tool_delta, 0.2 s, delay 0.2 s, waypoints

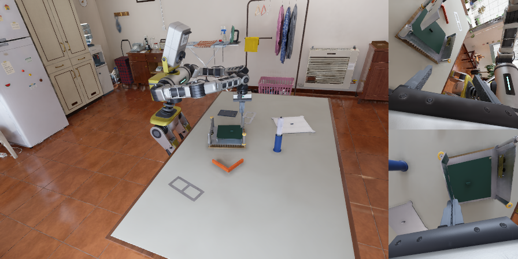R 243 664 1279, 0 100 0, -99 0 13, 1. L 198 627 1528, -60 50 -63, -68 -73 7, 97. Base. Camera 873, -5 52 85, 100 9 0

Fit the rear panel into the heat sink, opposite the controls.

R512486506500500502499 L478510473533464552500 B500500500
